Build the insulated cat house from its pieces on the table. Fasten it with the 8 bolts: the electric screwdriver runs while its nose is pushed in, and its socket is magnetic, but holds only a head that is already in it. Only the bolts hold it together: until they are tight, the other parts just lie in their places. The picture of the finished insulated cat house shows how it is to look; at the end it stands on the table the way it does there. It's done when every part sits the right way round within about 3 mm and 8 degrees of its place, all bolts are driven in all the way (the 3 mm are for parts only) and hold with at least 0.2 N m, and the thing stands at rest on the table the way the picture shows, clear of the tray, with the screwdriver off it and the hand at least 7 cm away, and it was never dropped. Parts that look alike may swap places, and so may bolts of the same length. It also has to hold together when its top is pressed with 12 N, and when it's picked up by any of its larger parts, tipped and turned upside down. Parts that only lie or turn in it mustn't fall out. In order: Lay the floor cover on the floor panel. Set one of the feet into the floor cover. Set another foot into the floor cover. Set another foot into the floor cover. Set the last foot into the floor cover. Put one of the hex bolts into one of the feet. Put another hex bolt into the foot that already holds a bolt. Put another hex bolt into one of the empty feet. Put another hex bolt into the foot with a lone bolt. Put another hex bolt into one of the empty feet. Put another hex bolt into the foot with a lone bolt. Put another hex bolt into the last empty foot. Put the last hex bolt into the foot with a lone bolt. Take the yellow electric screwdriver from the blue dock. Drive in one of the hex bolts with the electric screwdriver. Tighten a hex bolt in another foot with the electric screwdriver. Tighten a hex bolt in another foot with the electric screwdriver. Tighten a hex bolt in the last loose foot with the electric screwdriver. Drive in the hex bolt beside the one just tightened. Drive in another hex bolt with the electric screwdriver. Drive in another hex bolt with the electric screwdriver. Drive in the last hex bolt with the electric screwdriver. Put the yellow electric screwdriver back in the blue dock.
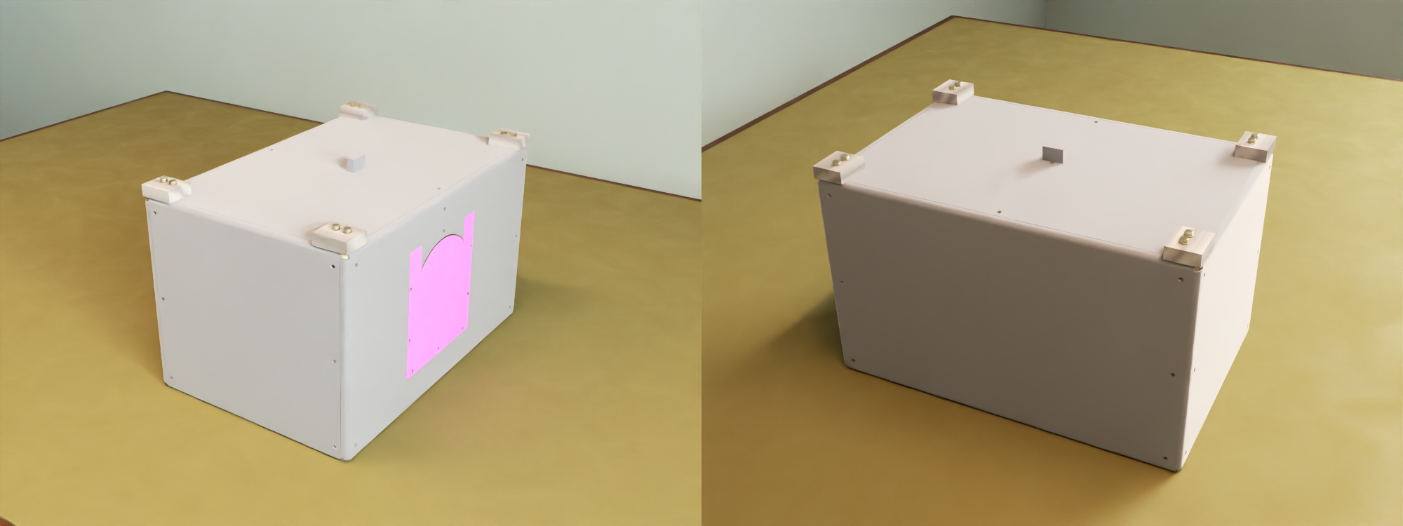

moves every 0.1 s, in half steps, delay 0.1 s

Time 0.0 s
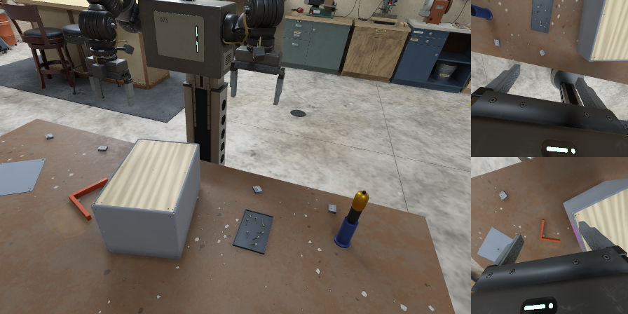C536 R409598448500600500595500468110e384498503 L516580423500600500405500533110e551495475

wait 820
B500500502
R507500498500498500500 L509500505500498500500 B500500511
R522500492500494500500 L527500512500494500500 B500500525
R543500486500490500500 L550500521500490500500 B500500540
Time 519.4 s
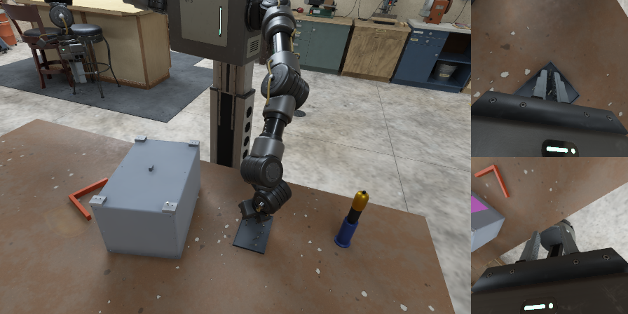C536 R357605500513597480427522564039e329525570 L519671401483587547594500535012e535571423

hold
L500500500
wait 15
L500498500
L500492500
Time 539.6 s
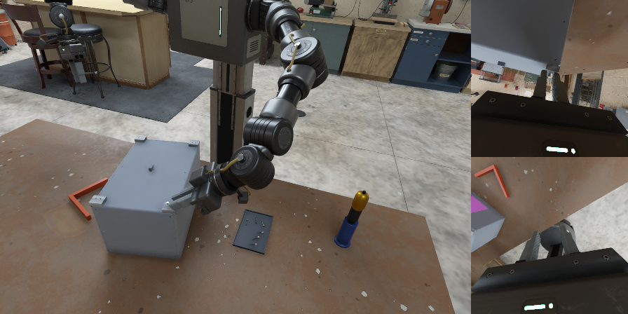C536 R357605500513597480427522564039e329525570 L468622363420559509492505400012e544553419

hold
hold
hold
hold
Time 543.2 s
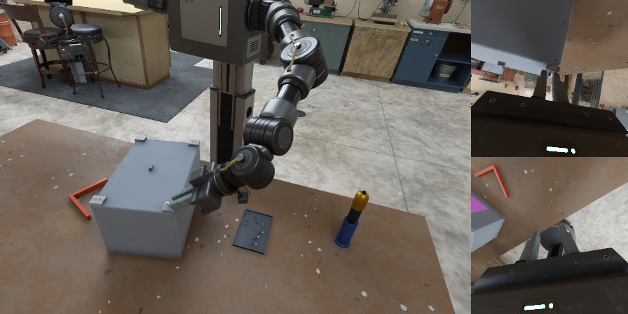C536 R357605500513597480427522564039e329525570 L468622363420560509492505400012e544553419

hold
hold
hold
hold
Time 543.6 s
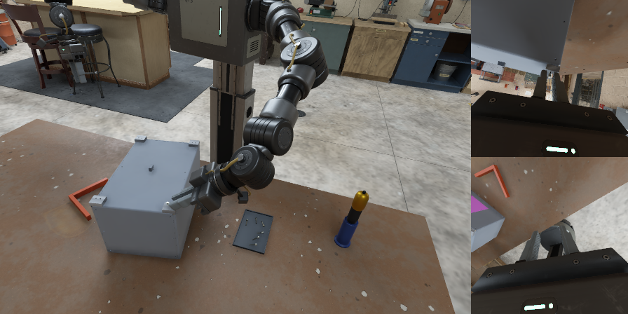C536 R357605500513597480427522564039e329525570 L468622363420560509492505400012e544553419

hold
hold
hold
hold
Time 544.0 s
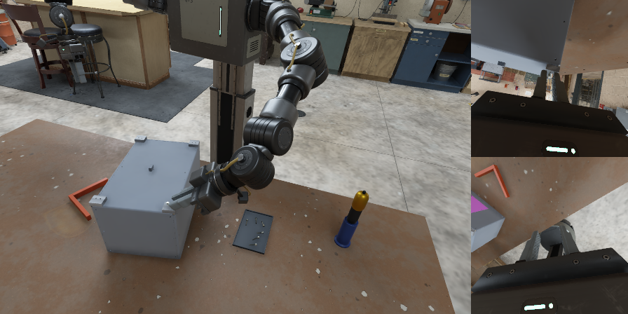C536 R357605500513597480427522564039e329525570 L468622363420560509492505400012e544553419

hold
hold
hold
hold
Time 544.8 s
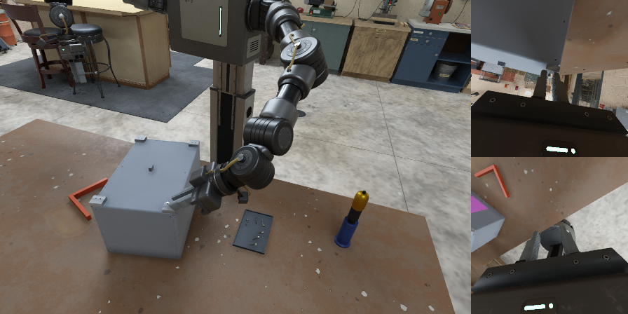C536 R357605500513597480427522564039e329525570 L468622363420559509492505400012e544553419

hold
hold
hold
hold
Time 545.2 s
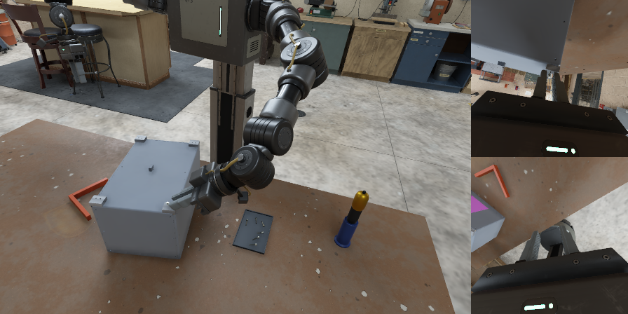C536 R357605500513597480427522564039e329525570 L468622363420559509492505400012e544553419

hold
hold
hold
hold
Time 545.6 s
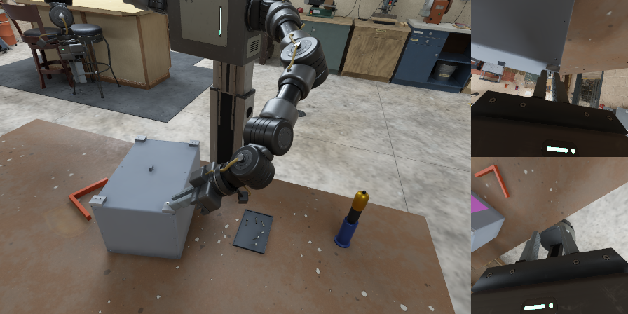C536 R357605500513597480427522564039e329525570 L468622363420559509492505400012e544553419

hold
L502498501
L503496500
L508492499
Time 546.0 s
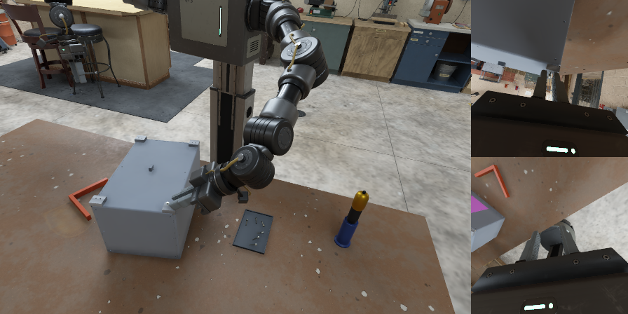C536 R357605500513597480427522564039e329525570 L468621363420559509492505400012e545553419

L516488500503498500500
L524484502508494499500
L536488504518486497500
L543500507529476493500
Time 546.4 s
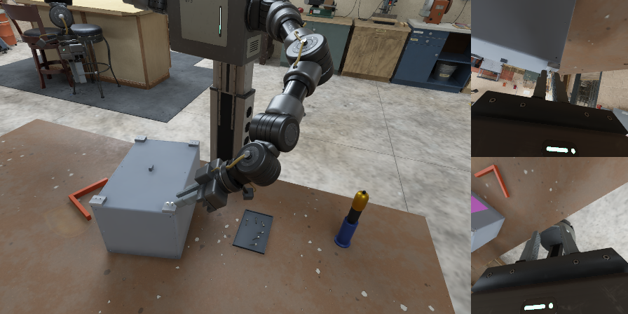C536 R357605500513597480427522564039e329525570 L473619364420560509497511401012e549551419

L549516513546462489500
L553530518558452486500
L557544519567444485500
L556550520570438485500
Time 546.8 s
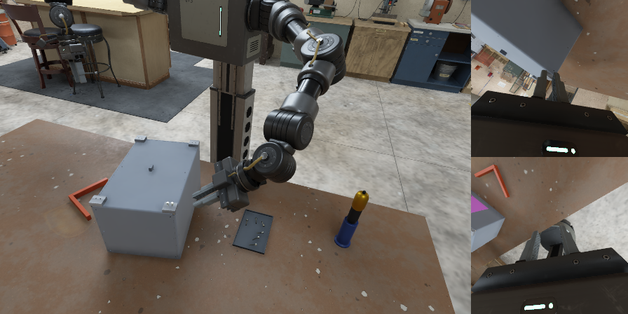C536 R357605500513597480427523564039e329525570 L483624367423563507530546417012e558552421

L556552520570436485500
L556550520570434485500
L557552522568432487500
L557552522567432488500
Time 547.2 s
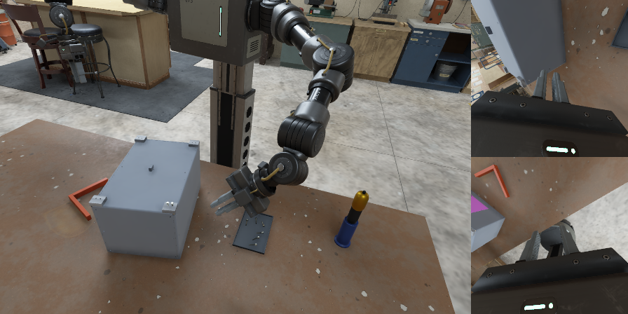C536 R357605500513597480427523564039e329525570 L495635371427568504564571471012e566558425

L556552523567432488500
L555550522566430490500
L555550522564428488500
L556550520563428490500e530522520
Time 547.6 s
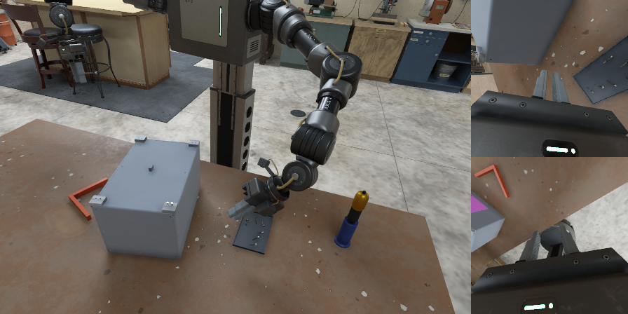C536 R357605500513597480427522564039e329525570 L506646375431572502567564538012e574565429

L555550522563428490500
L555552522562426492500
L553550521560426493500
L553548521556428492500
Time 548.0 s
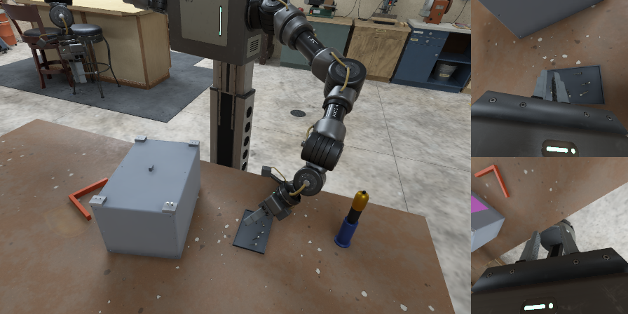C536 R357605500513597480427522564039e329525570 L518657380435576499535531589012e579570434

L546542517548438493500
L535534514538450495500
L525522508525466498500
L513514506514480499500
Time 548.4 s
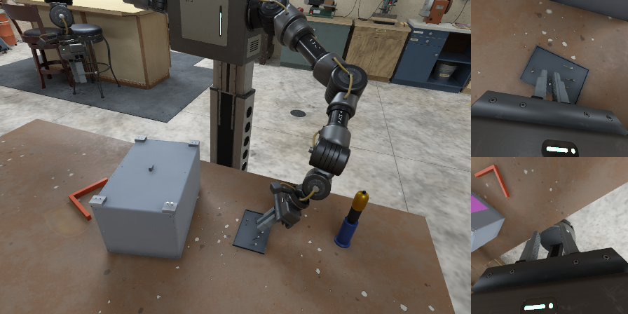C536 R358605500513597480427522564039e329525570 L526664383438579497500503600012e582574437

L506506502506490499500
hold
hold
hold
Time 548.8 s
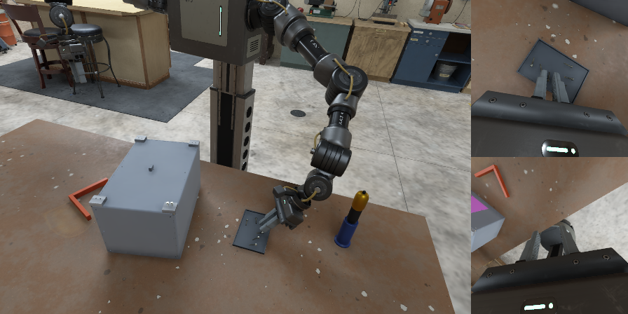C536 R358605500513597480427522564039e329525570 L527665383438579497495501600012e582574438

hold
hold
hold
hold
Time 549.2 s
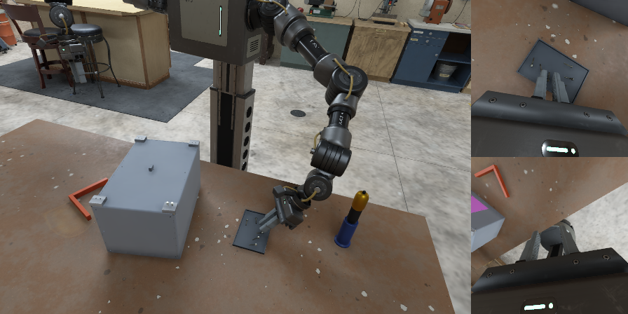C536 R357605500513597480427522564039e329525570 L526665383438579497495501600012e582574438

hold
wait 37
L502504501
L502508501
L502512501
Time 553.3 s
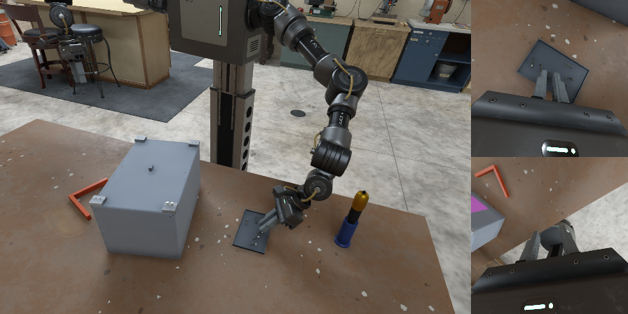C536 R357605500513597480427522564039e329525570 L527665383438579497495501600012e582575438

L499512502
L499512502
L500512500
L503512500
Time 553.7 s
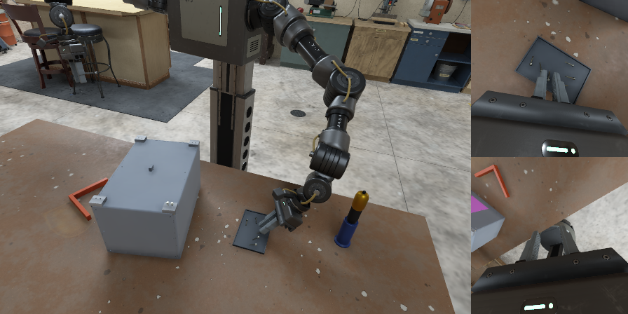C536 R357605500513597480427522564039e329525570 L526667383438579497495501600012e581576438

L503510500
L500510500
L500508500
L500506500
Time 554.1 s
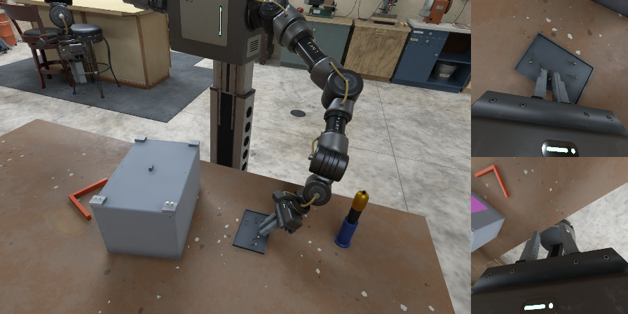C536 R358605500513597480427522564039e329525570 L527670383438579497495501600012e580578438

L500504500
L499504502
L500504500
hold
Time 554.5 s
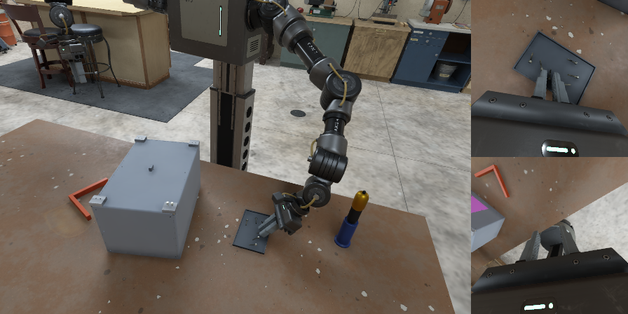C536 R357605500513597480427522564039e329525570 L527671383438579497495501600012e579578438

L500500500
hold
hold
hold
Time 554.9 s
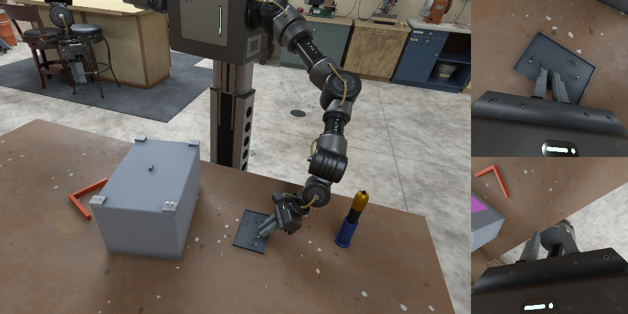C536 R358605500513597480427522564039e329525570 L527671383438579497495500600012e579578438

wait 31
L500500500500500500488
hold
hold
hold
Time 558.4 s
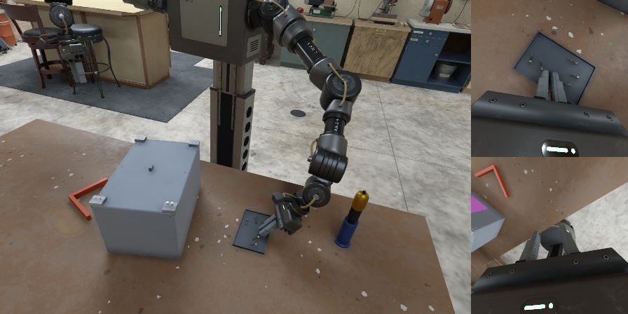C536 R357605500513597480427522564039e329525570 L527671383438579497495501600006e579578438

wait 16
L500496500
L499488502
L495474503497504500500
L491460508493506499500
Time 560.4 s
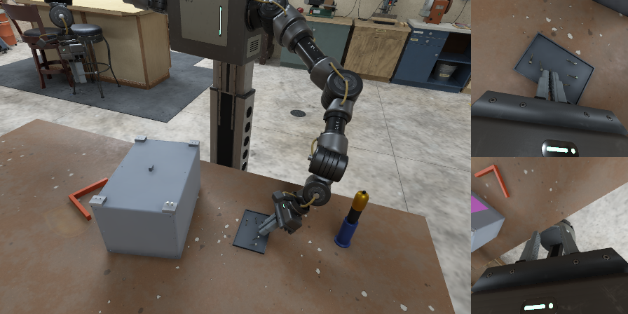C536 R357605500513597480427522564039e329525570 L526668384438579497496501600006e581577438

L484442513487510497500
L473426519481514495500
L464414525474520494500
L457410529470524493500
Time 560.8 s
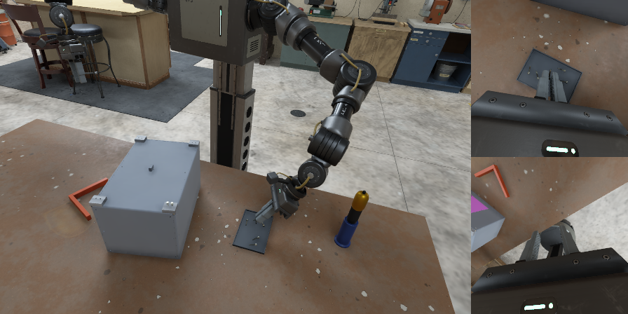C536 R358605500513597480427522564039e329525570 L521654387441580492506515599006e591568441

L455408533468526492500
L453408534469526490500
L453406534468526489500
L453408534468526489500
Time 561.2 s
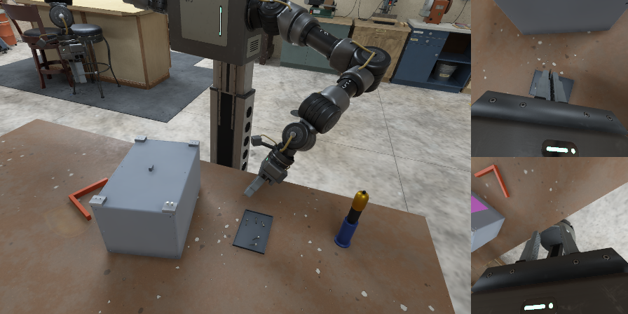C536 R357605500513597480427522564039e329525570 L512635394445582483525536590006e597560443

L452408533469526487500
L455406533470528486500
L452410530470528486500
L446416528469526484500e464476468
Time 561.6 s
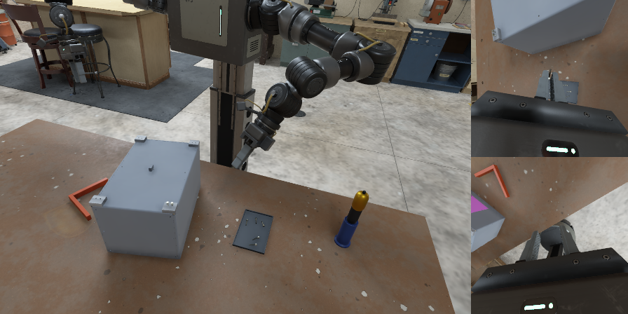C536 R358605500513597480427522564039e329525570 L502615400448582475545551573006e595555440

L435430522469526484500
L424446513470526483500
L412468505471526481500
L402482496471526481500e385490438
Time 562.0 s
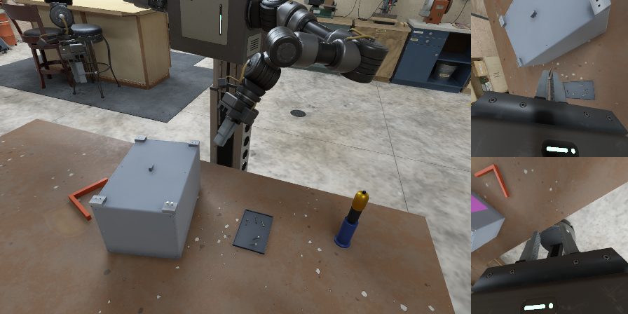C536 R358605500513597480427522564039e329525570 L487603404453581466564558550006e580553430

L396494491470526480500e378470443
L392498489471526478500e373462452
L390498489471526478500e367458462
L392502489473524480500e368466474
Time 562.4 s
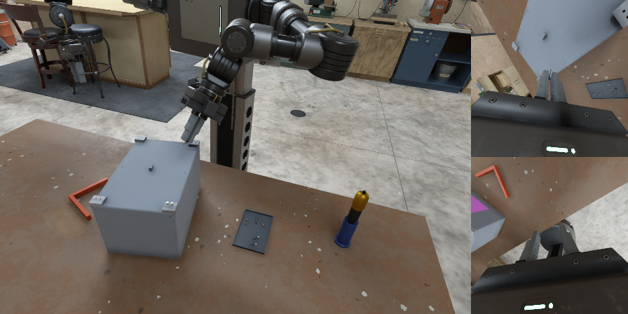C536 R357605500513597480427522564039e329525570 L465603401458580458580555525006e554546420

Re500502500 L395504485471524478500e371464483
L399502481472524477500
L404506472472524477500
L410520461474524475500e397502508
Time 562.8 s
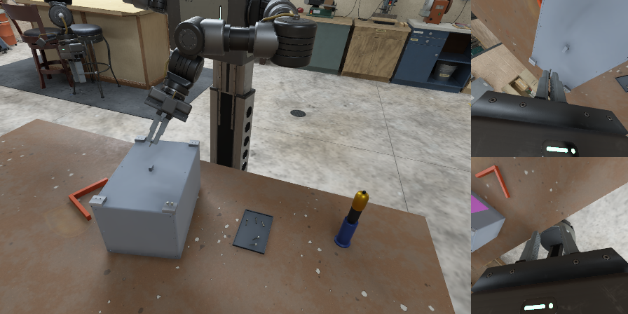C536 R357605500513597480427522564039e329525570 L444604397462577449590543500006e528541418

L417526447474524475500
L422532435474524475500
L430538428475524474500
L434536427476524475500
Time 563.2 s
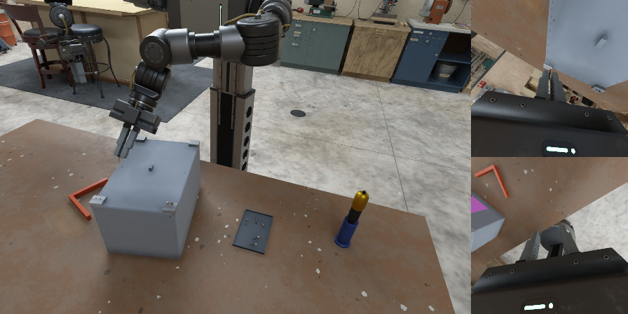C536 R357605500513597480427522564039e329524570 L427609384467574441595524478006e510542421

L441536433478522476500
L451532443481518479500
L463522456484512484500
L476516470491508490500
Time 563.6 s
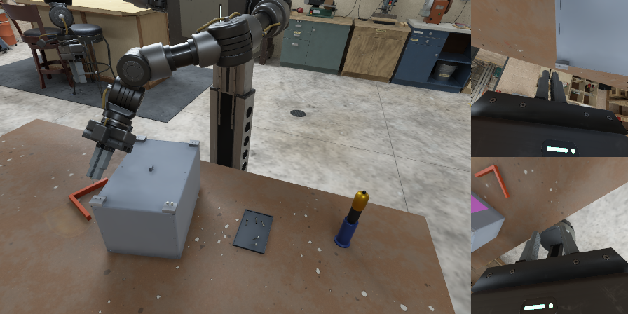C536 R357605500513597480427522564039e329524570 L416615372471570435593505463006e495545427

L488512483495504496500
L498508493498502499500
hold
hold
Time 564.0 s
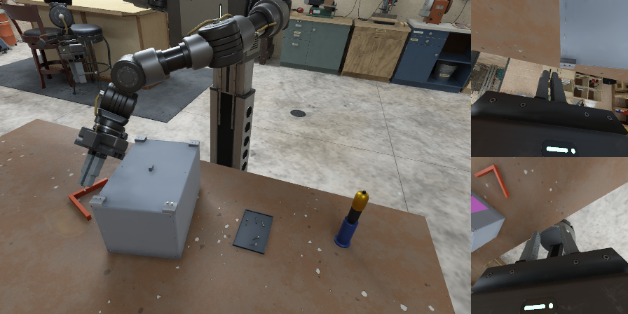C536 R357605500513597480427522564039e329524570 L415616370471570434592502461006e492546428

hold
hold
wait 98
L503500500
L506500499
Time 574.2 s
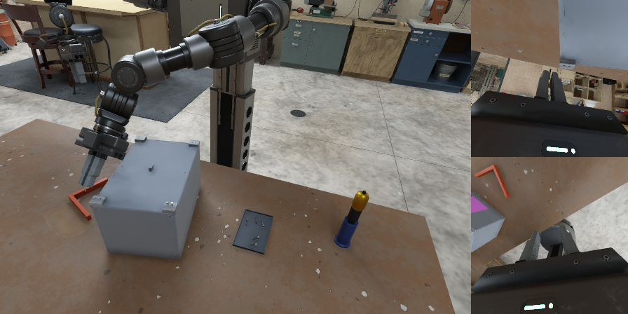C536 R357605500513597480427522564039e329524570 L415617370471570434592502461006e493546428

L510502498
L511502496500500503500
L511502496
L511502496
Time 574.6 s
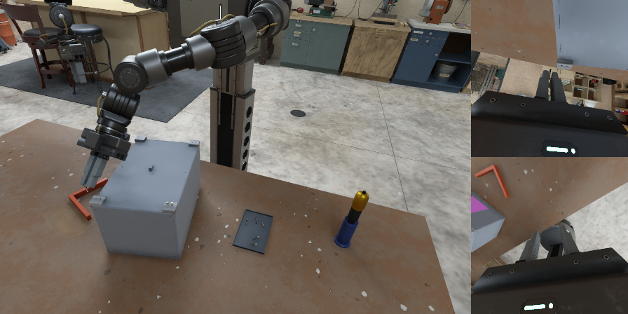C536 R357605500513597480427523564039e329524570 L416617370471569434592503461006e495546427

L511502496
L511504496
L511504496502500501500
L511504496
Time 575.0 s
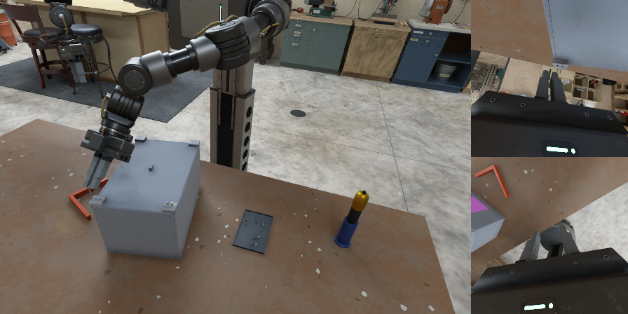C536 R357605500513597480427523564039e329524570 L418618369470569434592503461006e497547426

L510502498
L508502496
L507504498
L504506498
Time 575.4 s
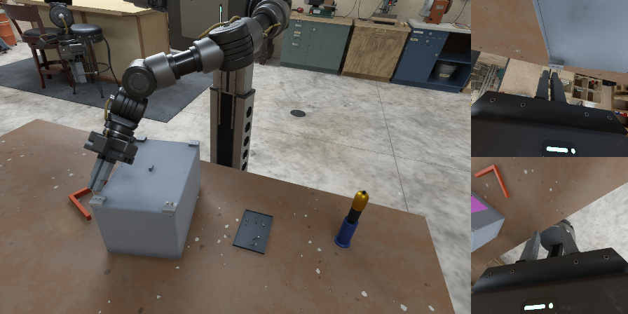C536 R357605500513597480427522564039e329524570 L420618368470570435592504461006e499547425

L503504500
L501502498
L501502498
L500504500
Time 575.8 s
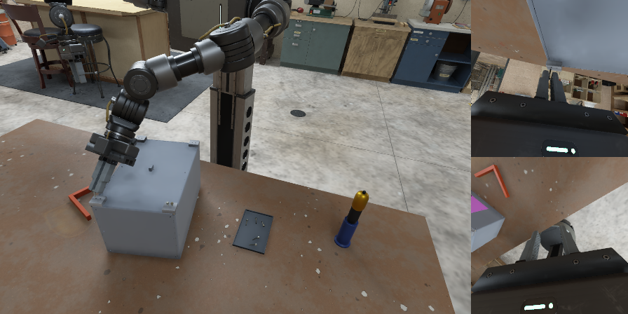C536 R357605500513597480427522564039e329524570 L421619368470570435592504461006e499547425

L502504501
L502504501
L501504498
L500504500
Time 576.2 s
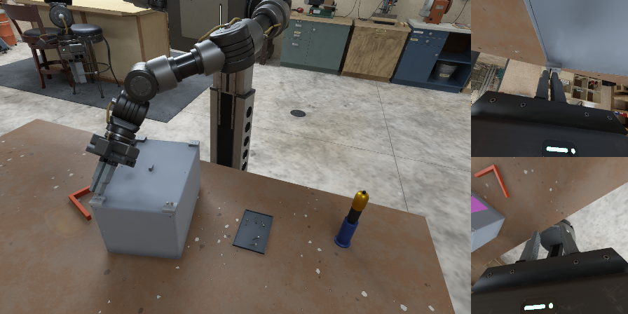C536 R357605500513597480427522564039e329524570 L421620368470570435592504461006e499548425

L500504500
L500504500
L500504500
hold
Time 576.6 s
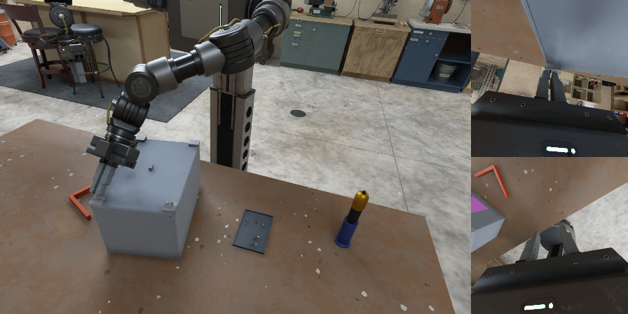C536 R357605500513597480427522564039e329524570 L421621368470570435592504461006e499549425

hold
L502500501
hold
hold
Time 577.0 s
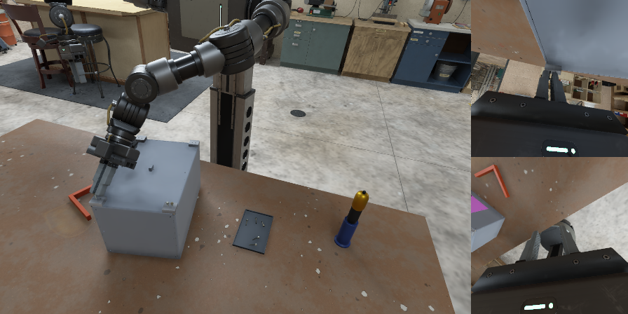C536 R357605500513597480427522564039e329524570 L421621368470570435592504461006e499549425

L500500500
hold
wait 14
L500500500500500500515
L500500500500500500506
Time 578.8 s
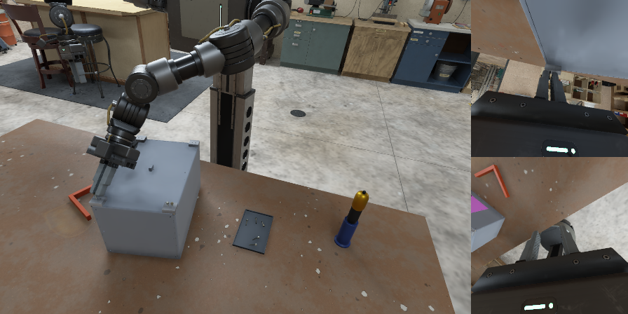C536 R357605500513597480427522564039e329524570 L421621368470570435592504461006e499549425

hold
hold
hold
hold
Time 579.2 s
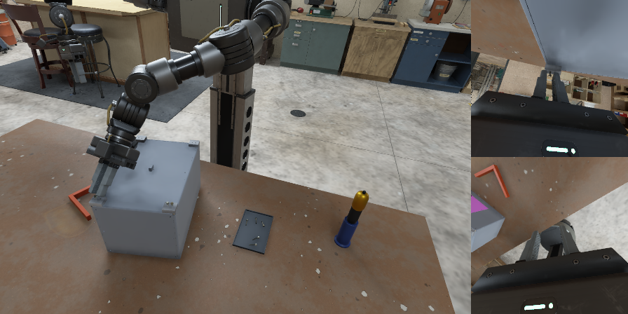C536 R357605500513597480427522564039e329524570 L421621368470570435592504461012e499549425

hold
hold
hold
hold
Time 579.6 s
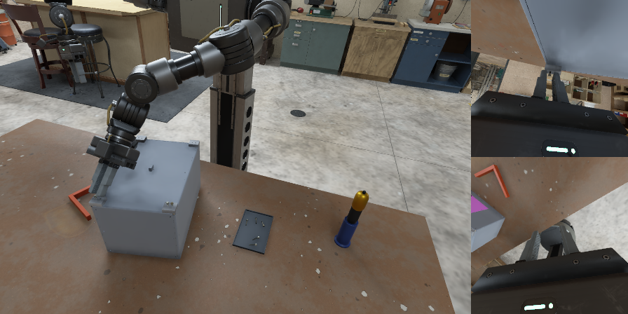C536 R357605500513597480427522564039e329524570 L421621368470570435592504461012e499549425

hold
hold
hold
hold
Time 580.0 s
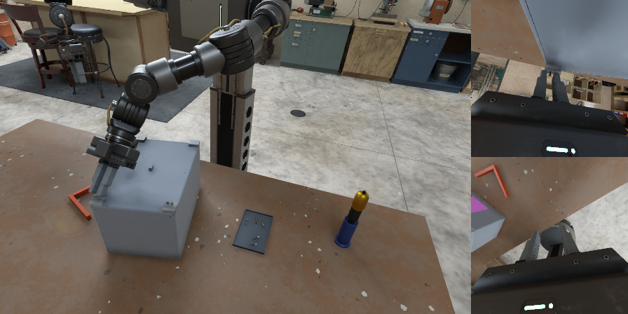C536 R357605500513597480427522564039e329524570 L421621368470570435592504461012e499549425

hold
hold
hold
hold
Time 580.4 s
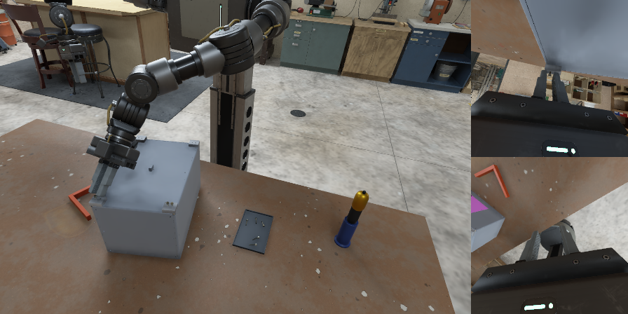C536 R357605500513597480427522564039e329524570 L421621368470570435592504461012e499549425

hold
hold
hold
hold
